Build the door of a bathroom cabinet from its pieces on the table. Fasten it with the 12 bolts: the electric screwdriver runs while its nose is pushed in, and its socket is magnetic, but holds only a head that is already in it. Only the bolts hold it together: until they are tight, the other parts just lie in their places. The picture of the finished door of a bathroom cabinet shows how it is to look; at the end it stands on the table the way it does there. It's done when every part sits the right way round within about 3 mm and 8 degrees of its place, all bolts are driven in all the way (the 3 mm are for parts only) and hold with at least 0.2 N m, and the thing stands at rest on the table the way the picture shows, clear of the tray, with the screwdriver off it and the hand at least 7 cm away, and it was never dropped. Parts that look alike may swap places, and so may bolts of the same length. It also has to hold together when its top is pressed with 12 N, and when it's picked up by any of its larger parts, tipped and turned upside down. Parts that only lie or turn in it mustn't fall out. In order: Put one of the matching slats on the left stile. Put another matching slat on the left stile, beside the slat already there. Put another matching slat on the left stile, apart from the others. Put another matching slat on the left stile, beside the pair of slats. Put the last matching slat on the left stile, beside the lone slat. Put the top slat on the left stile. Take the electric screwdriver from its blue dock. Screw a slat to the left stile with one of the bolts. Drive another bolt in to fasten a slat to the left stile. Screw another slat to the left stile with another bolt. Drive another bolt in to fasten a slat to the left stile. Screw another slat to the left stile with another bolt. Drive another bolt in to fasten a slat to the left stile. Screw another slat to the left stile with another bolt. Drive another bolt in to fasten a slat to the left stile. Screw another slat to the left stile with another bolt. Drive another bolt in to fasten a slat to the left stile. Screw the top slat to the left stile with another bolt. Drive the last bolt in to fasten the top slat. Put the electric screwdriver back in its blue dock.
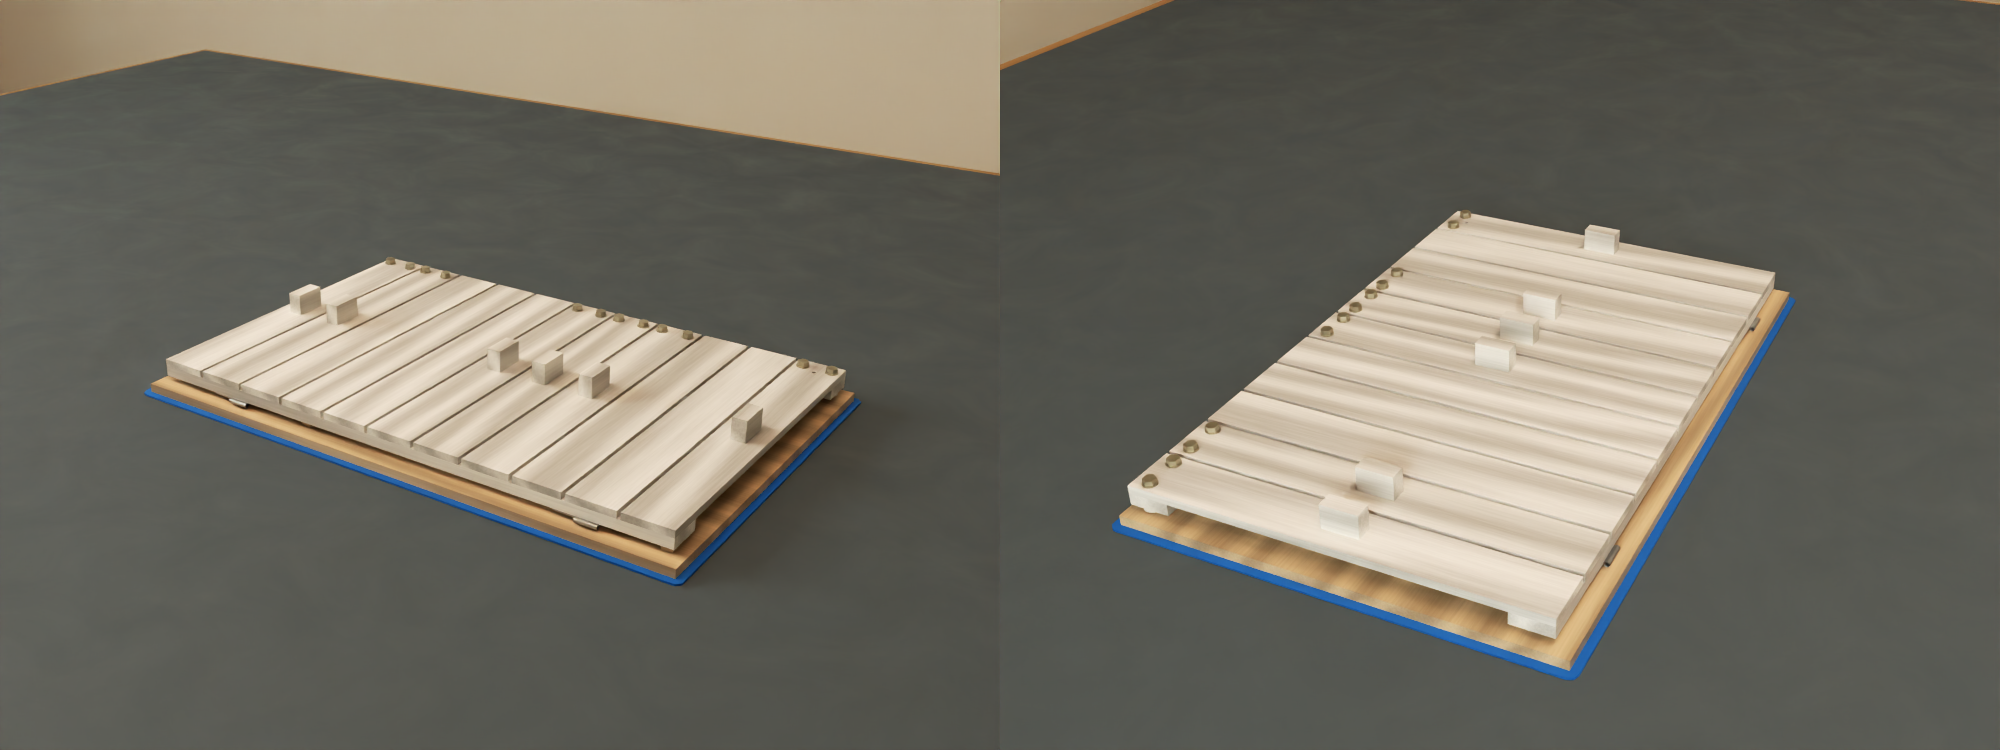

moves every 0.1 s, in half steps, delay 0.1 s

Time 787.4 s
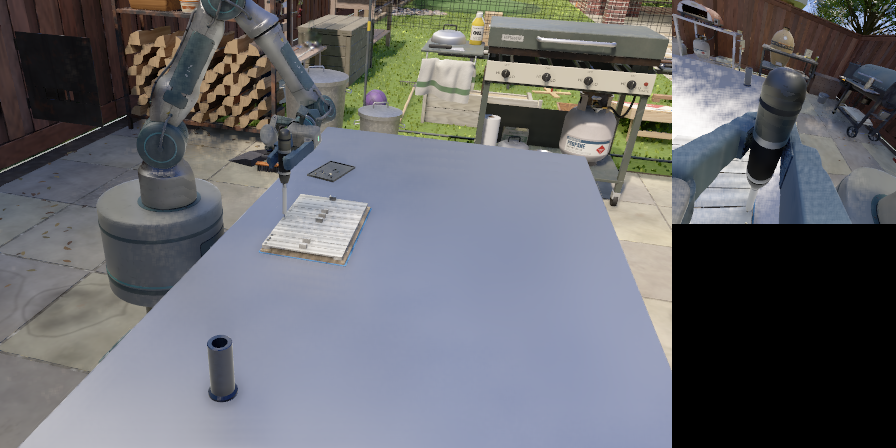C527 R465622567460526412409500542026e431532615

hold
hold
hold
hold
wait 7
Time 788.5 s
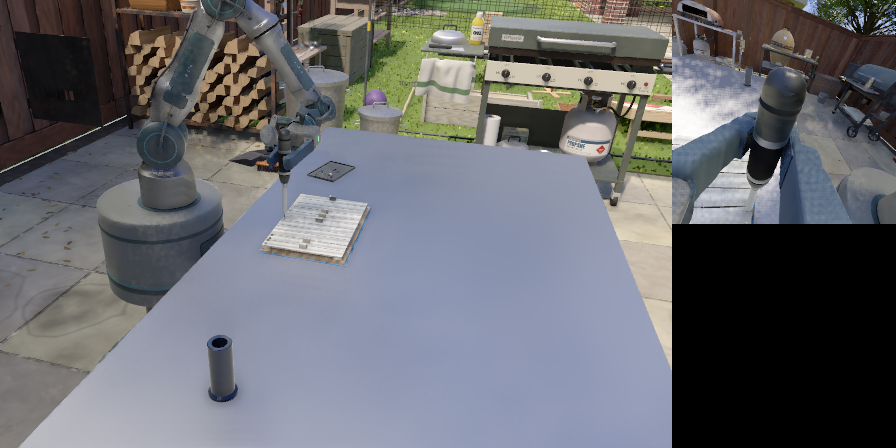C527 R465622567460526412409500542026e431532615

hold
hold
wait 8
R500502500
R502508499
